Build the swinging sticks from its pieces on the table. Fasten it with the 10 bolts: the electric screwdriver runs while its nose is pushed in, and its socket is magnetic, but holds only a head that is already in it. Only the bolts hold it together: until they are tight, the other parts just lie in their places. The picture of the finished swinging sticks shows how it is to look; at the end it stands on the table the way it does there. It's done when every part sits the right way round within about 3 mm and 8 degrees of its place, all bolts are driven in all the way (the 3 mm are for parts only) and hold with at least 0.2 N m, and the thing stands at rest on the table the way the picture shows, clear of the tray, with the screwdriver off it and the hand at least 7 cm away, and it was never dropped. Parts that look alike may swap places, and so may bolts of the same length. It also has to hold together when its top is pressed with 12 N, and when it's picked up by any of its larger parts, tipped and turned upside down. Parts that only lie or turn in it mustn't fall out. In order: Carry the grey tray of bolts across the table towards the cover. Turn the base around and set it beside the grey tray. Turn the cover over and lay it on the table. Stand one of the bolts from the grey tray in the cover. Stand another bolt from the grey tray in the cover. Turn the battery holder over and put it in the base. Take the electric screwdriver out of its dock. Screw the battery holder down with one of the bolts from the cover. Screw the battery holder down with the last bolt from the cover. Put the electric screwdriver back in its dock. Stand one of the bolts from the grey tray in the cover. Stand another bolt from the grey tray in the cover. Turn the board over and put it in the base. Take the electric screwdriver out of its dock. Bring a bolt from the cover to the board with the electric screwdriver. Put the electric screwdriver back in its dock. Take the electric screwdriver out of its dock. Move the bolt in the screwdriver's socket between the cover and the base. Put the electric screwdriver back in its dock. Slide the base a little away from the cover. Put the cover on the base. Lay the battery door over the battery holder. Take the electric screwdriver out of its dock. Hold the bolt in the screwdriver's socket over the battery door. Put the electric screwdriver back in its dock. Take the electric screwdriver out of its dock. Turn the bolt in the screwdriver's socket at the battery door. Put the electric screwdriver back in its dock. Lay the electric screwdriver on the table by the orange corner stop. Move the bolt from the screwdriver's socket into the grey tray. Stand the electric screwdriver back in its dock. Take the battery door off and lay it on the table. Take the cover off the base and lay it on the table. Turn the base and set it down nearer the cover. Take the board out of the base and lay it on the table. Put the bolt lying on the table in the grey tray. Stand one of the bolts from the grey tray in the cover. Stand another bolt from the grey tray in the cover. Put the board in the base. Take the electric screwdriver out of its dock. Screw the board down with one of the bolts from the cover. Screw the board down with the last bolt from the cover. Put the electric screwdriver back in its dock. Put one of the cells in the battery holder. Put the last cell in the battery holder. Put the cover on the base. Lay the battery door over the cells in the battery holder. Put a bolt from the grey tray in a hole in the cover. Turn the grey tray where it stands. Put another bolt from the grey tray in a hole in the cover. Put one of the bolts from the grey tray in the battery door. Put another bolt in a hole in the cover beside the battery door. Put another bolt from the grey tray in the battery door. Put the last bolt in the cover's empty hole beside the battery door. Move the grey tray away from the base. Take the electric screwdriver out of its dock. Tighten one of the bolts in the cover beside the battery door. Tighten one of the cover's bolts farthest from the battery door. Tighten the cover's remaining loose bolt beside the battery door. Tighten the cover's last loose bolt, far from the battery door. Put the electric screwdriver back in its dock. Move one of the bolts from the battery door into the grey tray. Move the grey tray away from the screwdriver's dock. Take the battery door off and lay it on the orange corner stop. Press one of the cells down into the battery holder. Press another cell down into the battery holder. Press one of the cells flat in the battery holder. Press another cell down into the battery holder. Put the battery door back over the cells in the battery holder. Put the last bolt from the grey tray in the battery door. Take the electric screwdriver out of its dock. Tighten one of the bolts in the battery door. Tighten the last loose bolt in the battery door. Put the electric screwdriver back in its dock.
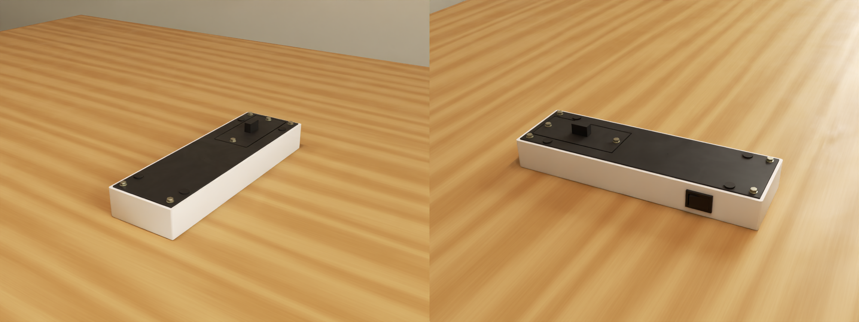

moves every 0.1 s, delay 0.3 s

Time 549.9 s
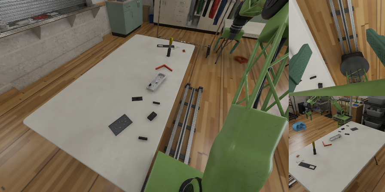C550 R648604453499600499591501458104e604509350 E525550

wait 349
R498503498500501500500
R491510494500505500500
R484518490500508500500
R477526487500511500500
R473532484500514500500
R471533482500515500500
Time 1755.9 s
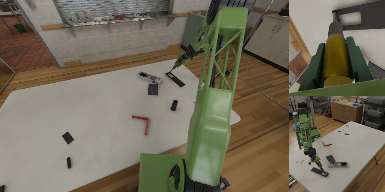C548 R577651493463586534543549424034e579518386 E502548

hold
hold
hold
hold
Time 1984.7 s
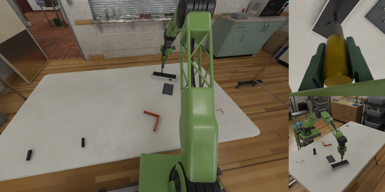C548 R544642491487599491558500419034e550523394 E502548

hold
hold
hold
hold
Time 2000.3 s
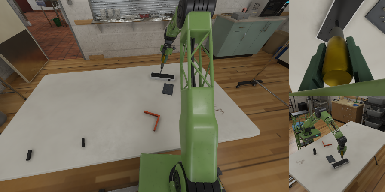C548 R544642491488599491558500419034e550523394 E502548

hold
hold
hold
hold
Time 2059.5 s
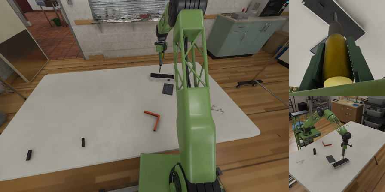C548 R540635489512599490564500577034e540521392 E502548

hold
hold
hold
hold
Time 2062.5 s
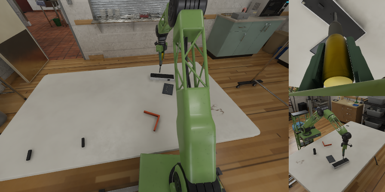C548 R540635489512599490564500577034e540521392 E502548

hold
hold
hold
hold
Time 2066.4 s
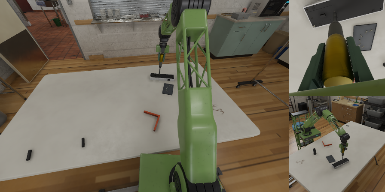C548 R538637485498599484599500490034e543521392 E502548

hold
hold
hold
hold
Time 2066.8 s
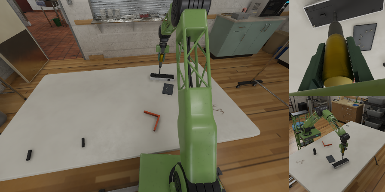C548 R538637485498599484599500490034e543521392 E502548

hold
hold
hold
hold
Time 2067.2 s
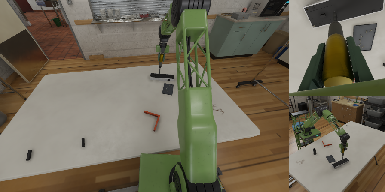C548 R538637485498599484599500490034e543521392 E502548

hold
hold
hold
hold
hold
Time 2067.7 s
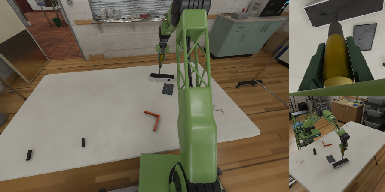C548 R538637485498599484599500490034e543521392 E502548

hold
hold
hold
hold
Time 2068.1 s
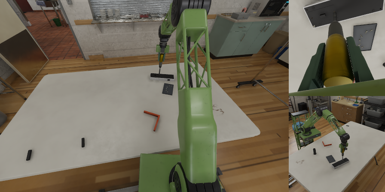C548 R538637485498599484599500490034e543521392 E502548

hold
hold
hold
hold
hold
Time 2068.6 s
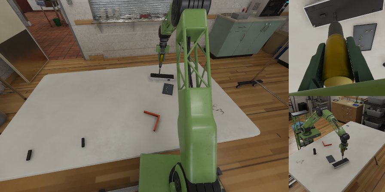C548 R538637485498599484599500490034e543521392 E502548

hold
hold
hold
hold
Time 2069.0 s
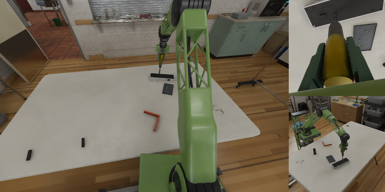C548 R538637485498599484599500490034e543521392 E502548

hold
hold
hold
hold
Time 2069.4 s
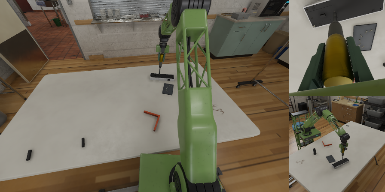C548 R538637485498599484599500490034e543521392 E502548

hold
hold
hold
hold
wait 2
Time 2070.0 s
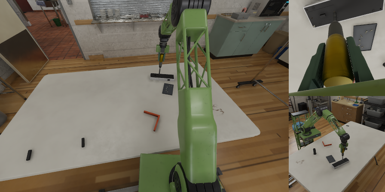C548 R538637485498599484599500490034e543521392 E502548

hold
hold
hold
hold
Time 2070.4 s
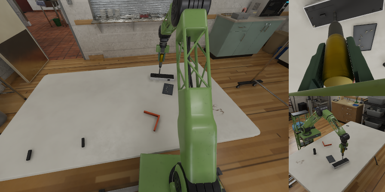C548 R538637485498599484599500490034e543521392 E502548

hold
hold
hold
hold
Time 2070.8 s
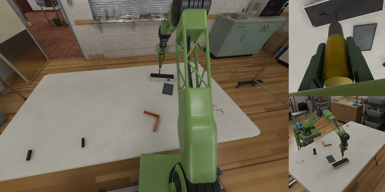C548 R538637485498599484599500490034e543521392 E502548

hold
hold
hold
hold
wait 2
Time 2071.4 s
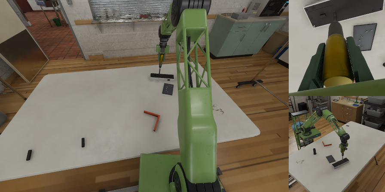C548 R538637485498599484599500490034e543521392 E502548

hold
R500502500
R499504500
R499505500
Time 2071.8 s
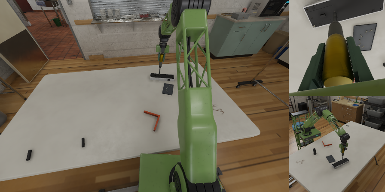C548 R538637485498599484599500490034e543521392 E502548

R500503499
R500501499
R500500500
hold
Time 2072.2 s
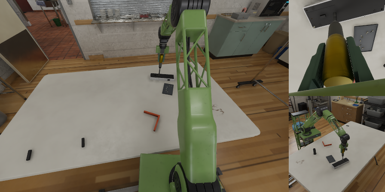C548 R537639485498599484599500490034e543521392 E502548

hold
R500499500
hold
hold
hold
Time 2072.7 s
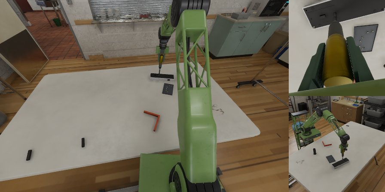C548 R537640485498599484599500490034e543522393 E502548

hold
hold
hold
hold
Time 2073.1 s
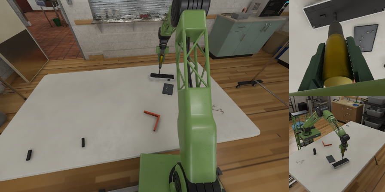C548 R537640485498599484599500490034e543522393 E502548

hold
hold
hold
hold
hold
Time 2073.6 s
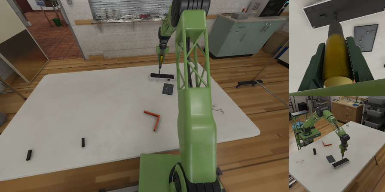C548 R537640485498599484599500490034e543522393 E502548

hold
hold
hold
hold
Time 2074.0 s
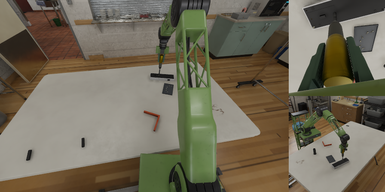C548 R537640485498599484599500490034e543522393 E502548

hold
hold
hold
hold
hold
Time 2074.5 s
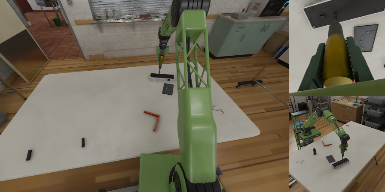C548 R537640485498599484599500490034e543522393 E502548

hold
hold
R500500500
R500500501
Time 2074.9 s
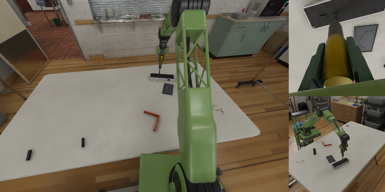C548 R537640485498599484599500490034e543522393 E502548

hold
hold
hold
hold
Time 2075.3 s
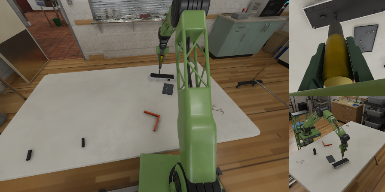C548 R537640485498599484599500490034e543522393 E502548

hold
hold
hold
hold
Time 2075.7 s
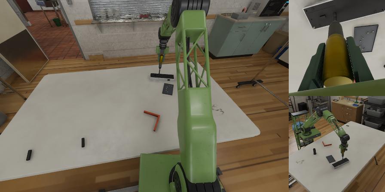C548 R537640485498599484599500490034e543522393 E502548

hold
hold
hold
hold
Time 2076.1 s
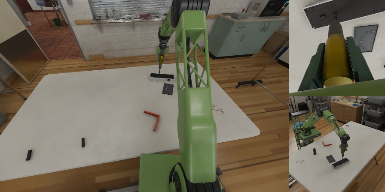C548 R537640485498599484599500490034e543522393 E502548

hold
hold
hold
hold
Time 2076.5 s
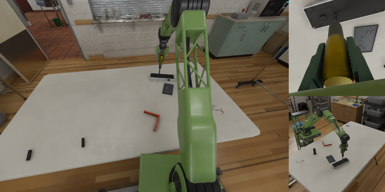C548 R537640485498599484599500490034e543522393 E502548

hold
hold
hold
hold
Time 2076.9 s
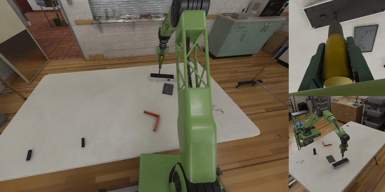C548 R537640485498599484599500490034e543522393 E502548

hold
R501500500
hold
R501499500
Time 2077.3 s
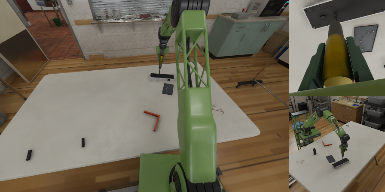C548 R537640485498599484599500490034e543522393 E502548

hold
hold
hold
hold
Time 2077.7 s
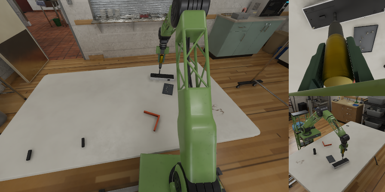C548 R538640485498599484599500490034e543522393 E502548

hold
hold
hold
hold
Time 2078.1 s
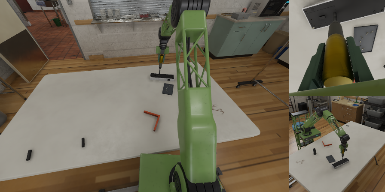C548 R538640485498599484599500490034e543522393 E502548

R499499499
hold
R499499499
hold
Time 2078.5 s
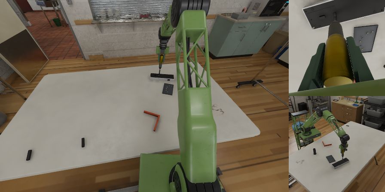C548 R538640485498599484599500490034e543522393 E502548

hold
hold
hold
hold
